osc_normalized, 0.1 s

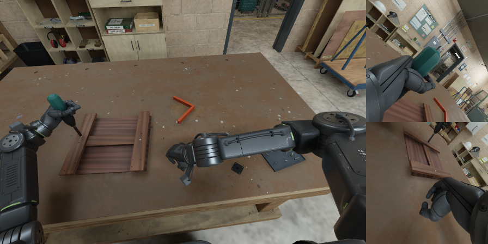R 392 -21 63, -1 -1 -100, 73 68 -1, 4, tips 15 28 91, 15 52 92, 5 36 62, -8 34 55, -18 33 50. L 603 312 192, 25 -97 4, -96 -25 -13, 0, tips 14 -25 105, 17 -31 98, 5 -36 69, -8 -32 66, -20 -31 65. Base. Camera 130 -10 594, 65 -8 -76, -12 -99 0

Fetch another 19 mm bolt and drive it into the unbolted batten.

[-0.001, 0.002, 0.001, 0.000, 0.000, 0.000, 0.91, 0.000, 0.000, 0.000, 0.000, 0.000, 0.000, 0.000, 0.000, 0.000, 0.000, 0.000, 0.000, 0.000, 0.000, 0.000, -0.004, -0.003, -0.007, 0.000, 0.000, 0.000, 1.00, 0.000, 0.000, 0.000, 0.000, 0.000, 0.000, 0.000, 0.000, 0.000, 0.000, 0.000, 0.000, 0.000, 0.000, 0.000, 0.000, 0.000, 0.000]
